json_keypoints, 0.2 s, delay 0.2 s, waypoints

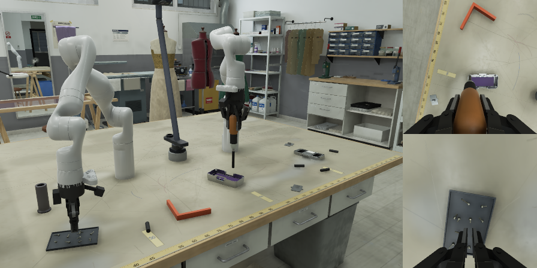R 461 -665 58, -1 -3 -100, 98 -20 0, 8. L 471 -17 291, 0 -1 -100, -96 -29 0, 36. Camera 1424 -866 599, -78 56 -27, 58 81 0
{"right": {"points": [462.5, -661.2, 177.8, 447.7, -662.4, 57.9, 475.1, -668.1, 57.8]}, "left": {"points": [471.3, -16.2, 411.2, 444.5, -25.4, 291.3, 498.0, -9.2, 291.1]}}

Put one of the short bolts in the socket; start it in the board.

{"right": {"points": [464.0, -661.1, 177.3, 449.2, -662.5, 57.3, 477.6, -668.3, 57.4]}, "left": {"points": [471.0, -16.3, 412.2, 451.8, -23.3, 292.3, 490.2, -11.7, 292.2]}}
